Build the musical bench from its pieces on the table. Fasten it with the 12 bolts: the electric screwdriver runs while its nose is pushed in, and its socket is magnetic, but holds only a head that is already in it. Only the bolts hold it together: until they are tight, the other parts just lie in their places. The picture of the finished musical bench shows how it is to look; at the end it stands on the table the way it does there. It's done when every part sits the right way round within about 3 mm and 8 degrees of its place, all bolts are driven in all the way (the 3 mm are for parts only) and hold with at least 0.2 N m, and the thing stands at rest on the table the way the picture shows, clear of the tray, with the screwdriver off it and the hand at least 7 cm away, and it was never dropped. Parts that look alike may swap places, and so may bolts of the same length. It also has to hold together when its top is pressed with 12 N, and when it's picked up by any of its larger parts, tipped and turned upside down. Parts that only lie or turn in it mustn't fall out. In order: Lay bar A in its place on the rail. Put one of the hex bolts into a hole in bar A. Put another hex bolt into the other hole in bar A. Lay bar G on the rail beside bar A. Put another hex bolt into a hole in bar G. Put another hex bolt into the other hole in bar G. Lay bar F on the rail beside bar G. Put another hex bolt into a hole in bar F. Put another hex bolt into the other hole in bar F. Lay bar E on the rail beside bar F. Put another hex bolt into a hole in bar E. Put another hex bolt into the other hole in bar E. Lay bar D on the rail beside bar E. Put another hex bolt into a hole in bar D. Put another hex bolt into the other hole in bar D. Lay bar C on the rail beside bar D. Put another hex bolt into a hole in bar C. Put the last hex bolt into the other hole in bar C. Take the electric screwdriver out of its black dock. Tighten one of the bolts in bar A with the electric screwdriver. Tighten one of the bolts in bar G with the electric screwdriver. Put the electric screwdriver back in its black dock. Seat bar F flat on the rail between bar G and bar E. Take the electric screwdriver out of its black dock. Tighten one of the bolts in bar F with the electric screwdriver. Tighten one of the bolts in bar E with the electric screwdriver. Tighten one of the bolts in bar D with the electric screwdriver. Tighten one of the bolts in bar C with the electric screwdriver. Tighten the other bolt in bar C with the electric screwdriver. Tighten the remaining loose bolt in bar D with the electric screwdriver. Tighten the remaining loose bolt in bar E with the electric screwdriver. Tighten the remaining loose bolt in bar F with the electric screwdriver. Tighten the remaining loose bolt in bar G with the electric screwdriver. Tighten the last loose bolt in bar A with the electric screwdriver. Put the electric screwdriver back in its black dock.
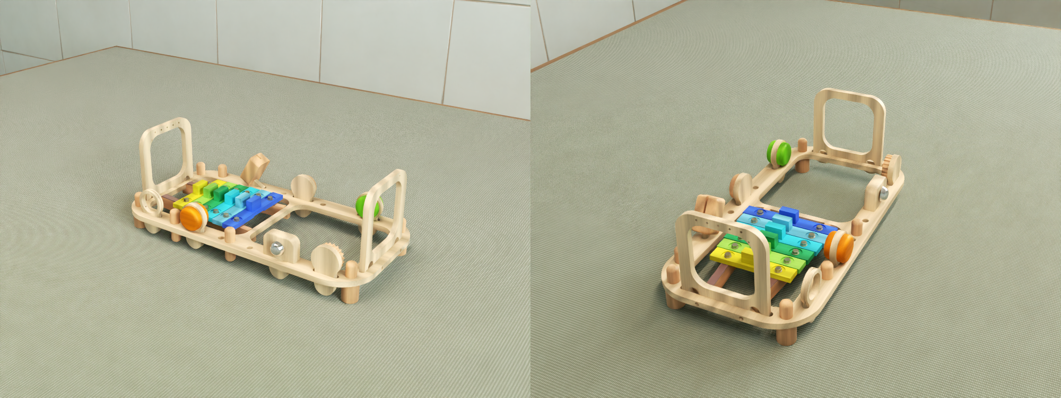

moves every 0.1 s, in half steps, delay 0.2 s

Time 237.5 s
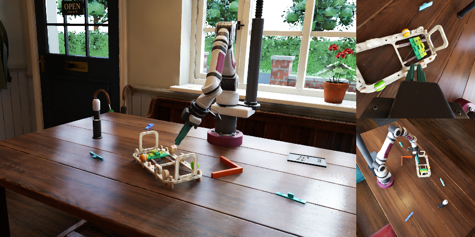C514 R493592531457586527504472596006

R474502513486534501500
R474506513488534500500
R476514515488534500500
R476524515488532500500
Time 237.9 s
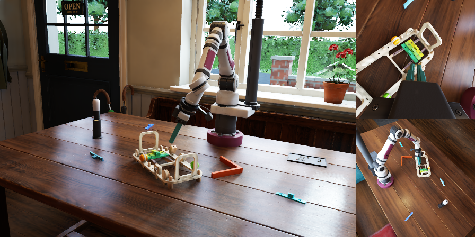C514 R488593534465590528529482594006

R481540510490522500500
R491550504494512499500
R496542501
R498528500
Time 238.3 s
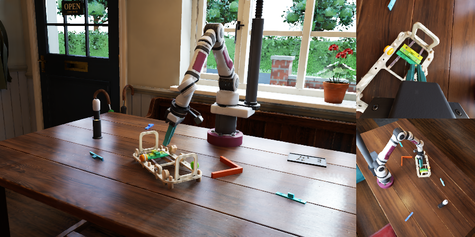C514 R484599536472592528547488588006

R500514500
hold
hold
hold
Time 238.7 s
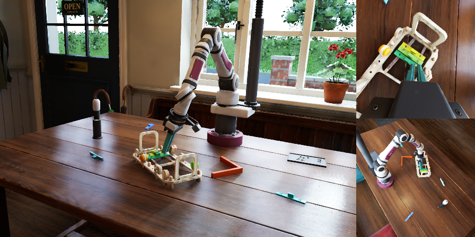C514 R483604537472592527548489587006

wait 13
R502502500502502502500
R504504499504504501500
R504504499502504502500
R502504500500504500500
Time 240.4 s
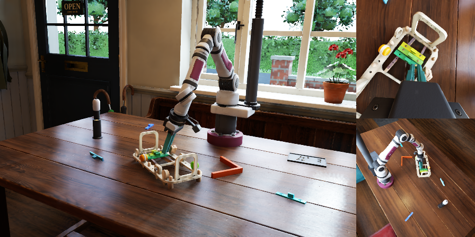C514 R484605536472591529549488586006

hold
hold
hold
hold
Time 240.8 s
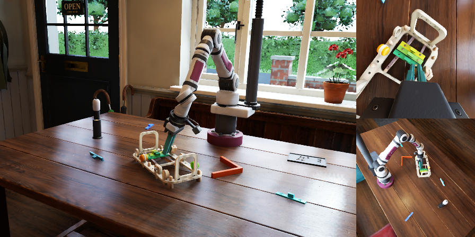C514 R484605536472591529550488585006

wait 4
R500502500
R500504500
R500508500
R500508500
hold
R498502500
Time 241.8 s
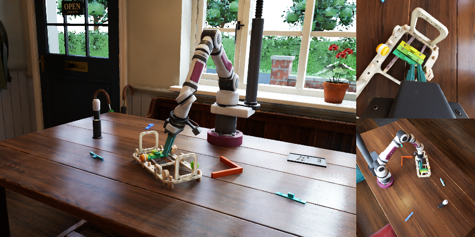C514 R484607536472591529551488585006

hold
hold
hold
hold
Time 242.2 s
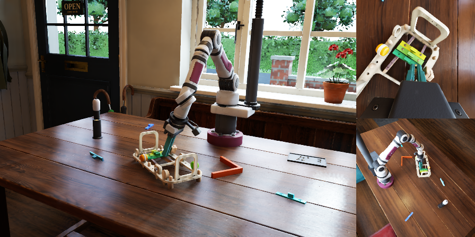C514 R484607536472591529550488585006

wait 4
R500500500500500500515
R500500500500500500506
hold
hold
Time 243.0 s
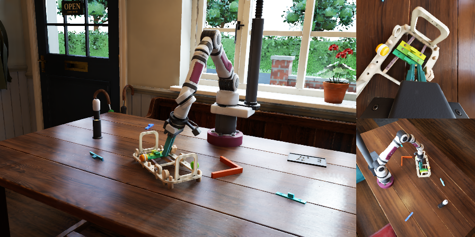C514 R484607536472591529550488585006

hold
hold
hold
hold
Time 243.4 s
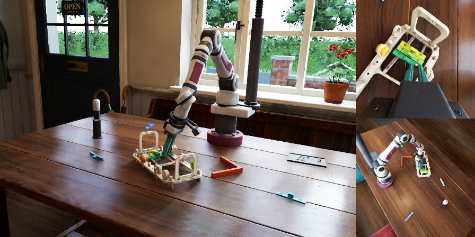C514 R484607536472591529550488585012

hold
hold
hold
hold
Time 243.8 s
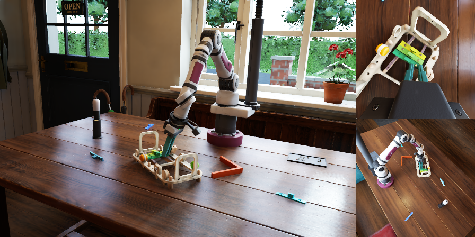C514 R484607536472591529550488585012

hold
hold
hold
hold
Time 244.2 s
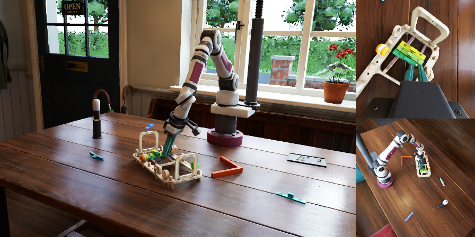C514 R484607536472591529550488585012

hold
hold
hold
hold
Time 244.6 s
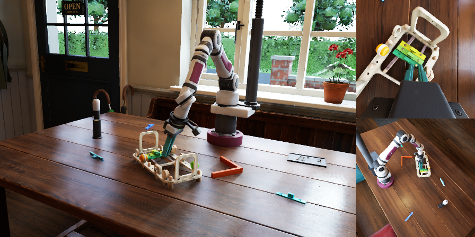C514 R484607536472591529550488585012

hold
hold
hold
hold
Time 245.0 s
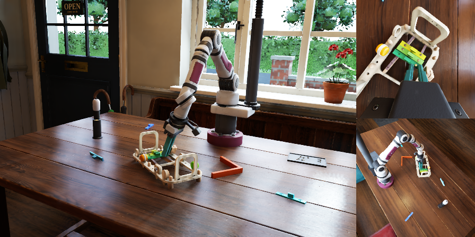C514 R484607536472591529550488585012

hold
hold
hold
hold
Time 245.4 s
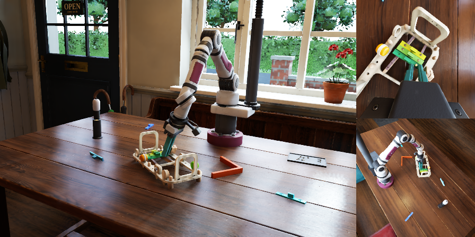C514 R484607536472591529550488585012

hold
hold
hold
hold
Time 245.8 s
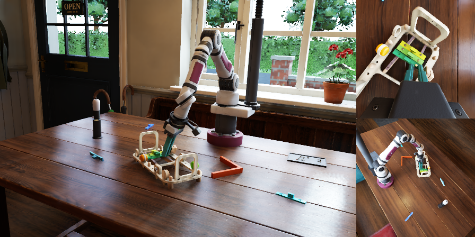C514 R484607536472591529550488585012

hold
hold
hold
hold
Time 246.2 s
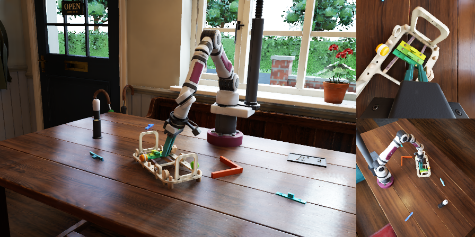C514 R484607536472591529550488585012

R500490500
R498468500
R507450495500498500500
R525440483499496496500
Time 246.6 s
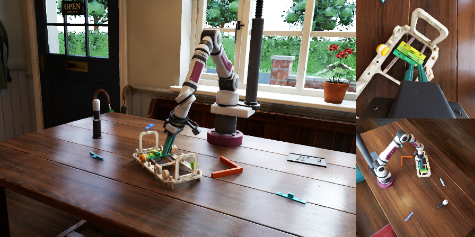C514 R484604536472591529550488586012

R549448470497492493500
R574476460492488491500
R592498456492486489500
R600508459492486487500
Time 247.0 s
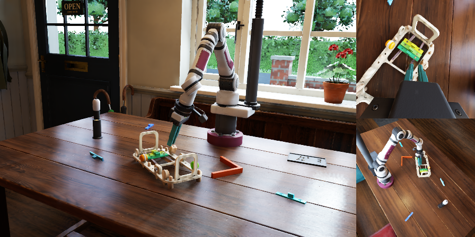C514 R491594532474593526546489588012

R605510462492488487500
R608514468492488487500
R609516471491486485500
R609516475493486485500
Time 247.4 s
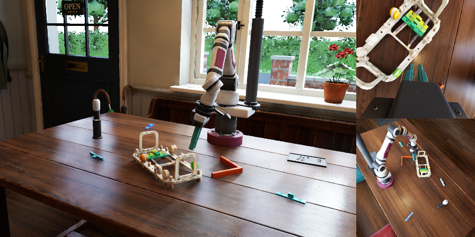C514 R512596524478596518537491593012

R608516480493488485500
R609516486493488485500
R608514492493488485500
R609512498493490485500
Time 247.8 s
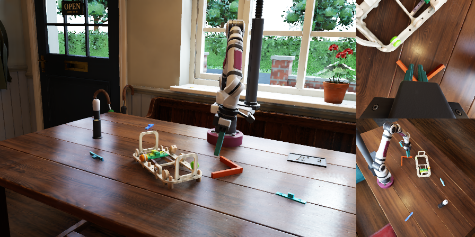C514 R534599519485598511527493596012

R611512504495490485500
R612514510495488485500
R611516518495488485500
R606514523495490487500
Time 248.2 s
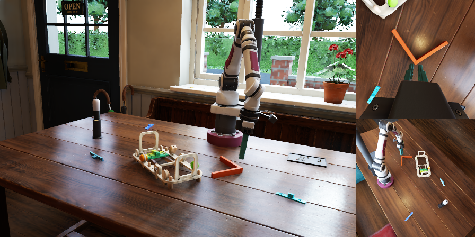C514 R560602519494600506517496599012

R603512527497490486500
R604510533497490486500
R603508540497490486500
R602508544499492486500
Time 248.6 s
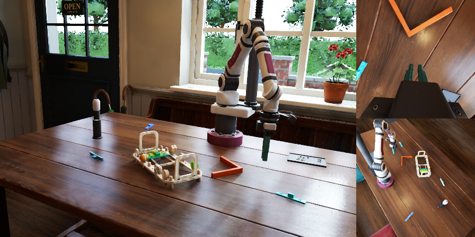C514 R582604525501600502509497600012

R599508549499492486500
R596508555499490486500
R591508562500490488500
R586508567500492488500
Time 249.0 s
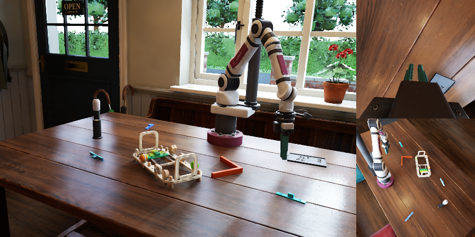C514 R603606535509600501502499600012

R580508568500492488500
R567512565500492490500
R548518550
R521526527501498496500
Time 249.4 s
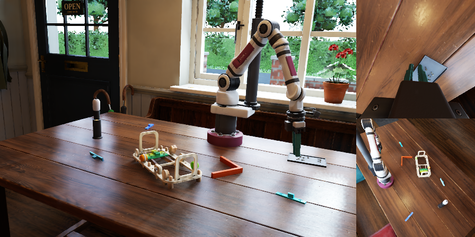C514 R619608549515599500496500600012

R506524509
hold
hold
hold
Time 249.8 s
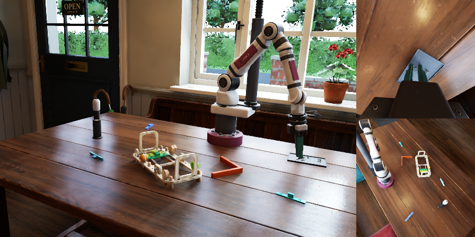C514 R622612552516599501495500600012

hold
hold
hold
hold
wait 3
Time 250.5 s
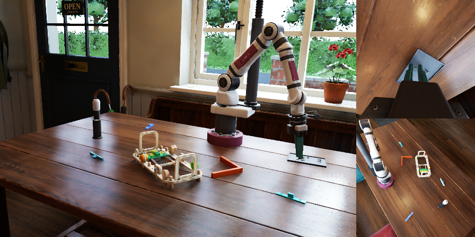C514 R622612552517599501495500600012

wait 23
R502500500
R514502501
R525506501500502500500
R523508502
R514512501
R506512501
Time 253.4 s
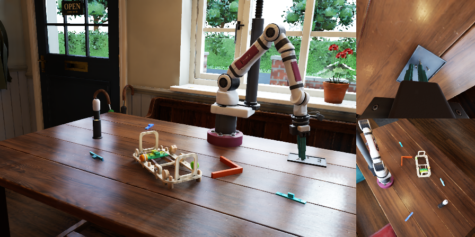C514 R625613552517599501496500600012

R502510500
hold
R500500500500500498495
hold
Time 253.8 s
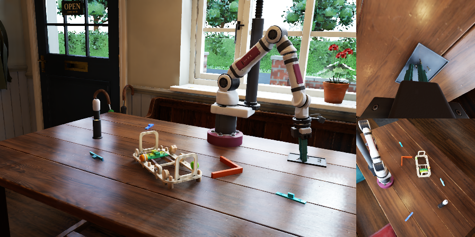C514 R626615552517599501496500600012

R500500500500500500500
R500500500500500500497
hold
hold
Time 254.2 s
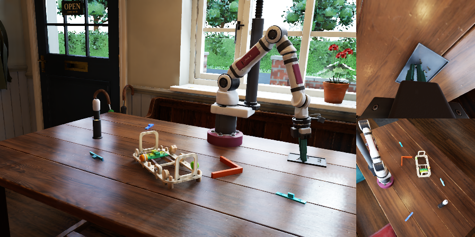C514 R626615552517598501496500600006

R500500500500500500505
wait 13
R506494499
R511484496
R517490495
R521504492
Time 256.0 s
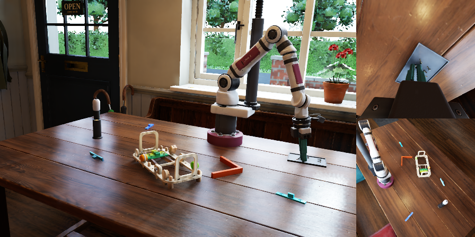C514 R627614552517598501496500600006

R515510493
R507510497
hold
R500502500500500500514
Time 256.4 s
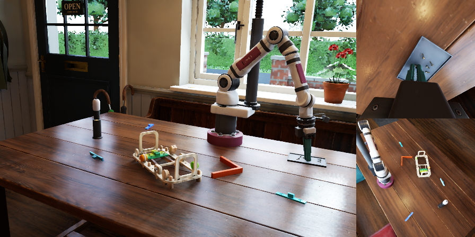C514 R630614551517599501496500600006

R498500500500500500505
hold
R500500500
hold
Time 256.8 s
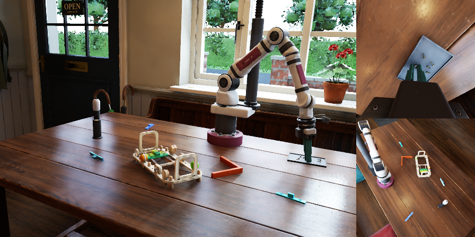C514 R630615551517598501496500600020

hold
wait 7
R500496500
R500482500
R500472500501500496500
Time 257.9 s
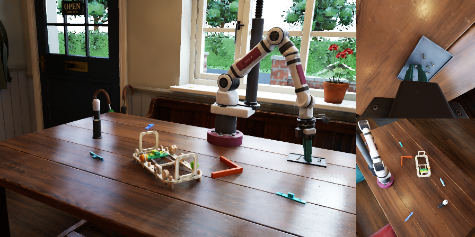C514 R631615551517598501496500600011

R498480498502498489500
R496494499502498487500
R496498501501498486500
R496500501503496485500
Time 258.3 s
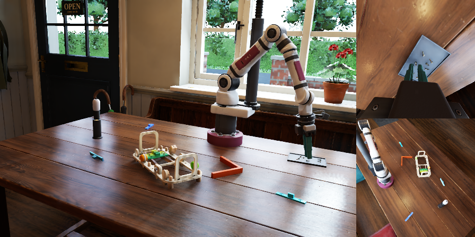C514 R630611551522598502495499600011

R496500499503496485500
R496500499501496486500
R494500499501496486500
R494500499503496483500
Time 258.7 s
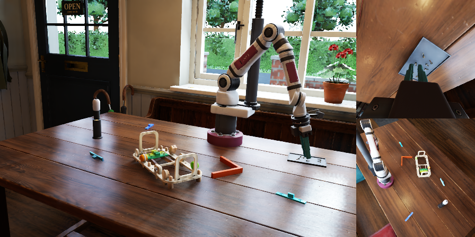C514 R629611551532595504493498600011

R494502499503496483500
R495500497503496481500
R493498497504496477500
R489498498503494473500
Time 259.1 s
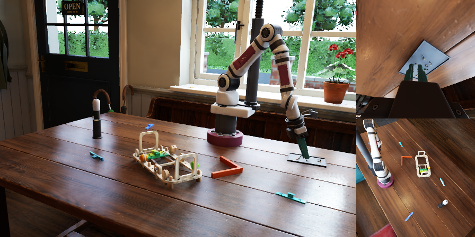C514 R628611550543590507490498599011

R487500498502494469500
R489500498504494465500
R489500496504492465500
R487500496504492465500
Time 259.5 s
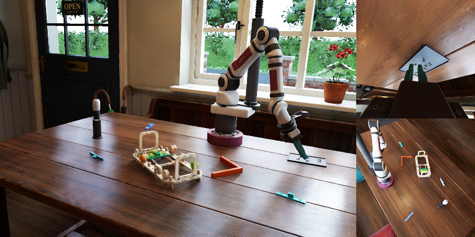C514 R626611550560579511486497599011

R487500496506492464500
R485500497506492466500
R487500498504494469500
R489500498503496473500
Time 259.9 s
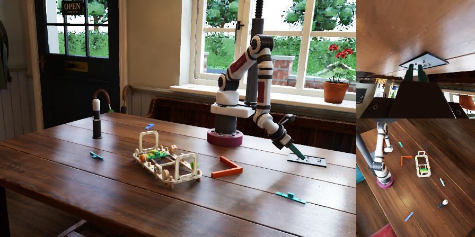C514 R623611549578561517479498598011

R492502500502496479500
R494502499502496487500
R498500500
hold
